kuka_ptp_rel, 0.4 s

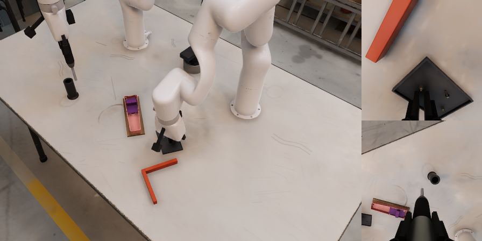R joints 6 -6 11 113 1 72 36, 489 -200 289, 0 0 -100, -34 -94 0, 30. L joints 49 6 -34 146 13 38 16, 391 231 35, -17 -4 -98, 21 -98 0, 7. Camera 933 750 1001, -49 -43 -76, -67 74 1

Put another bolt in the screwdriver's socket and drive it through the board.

R: GRIP(0.0)
L: PTP_REL {A1 -0.32, A2 1.39, A3 0.54, A4 0.04, A5 1.59, A6 -1.05, A7 -1.26}
L: GRIP(8.6)
